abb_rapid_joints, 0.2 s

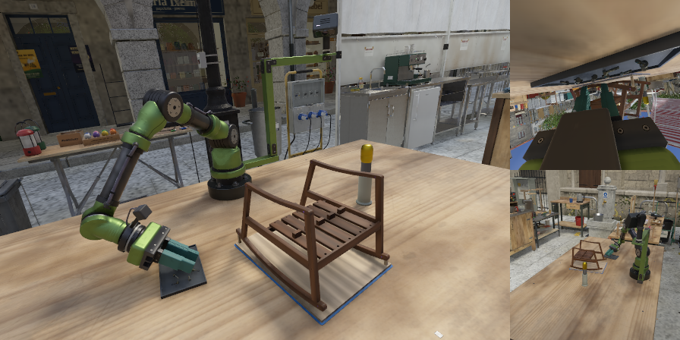R joints 49 57 -13 85 27 106 -3, 361 -251 33, 45 74 -50, -85 53 0, 23. Camera 871 -317 416, -84 41 -35, 47 88 -9
MoveAbsJ [48.7,56.8,-12.9,85.4,27.1,105.8,-2.7], vmax, fine, tool0;
g_MoveTo 23.0;

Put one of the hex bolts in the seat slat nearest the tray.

MoveAbsJ [48.6,57.0,-13.1,85.7,27.8,105.2,-2.8], vmax, fine, tool0;
g_MoveTo 10.8;
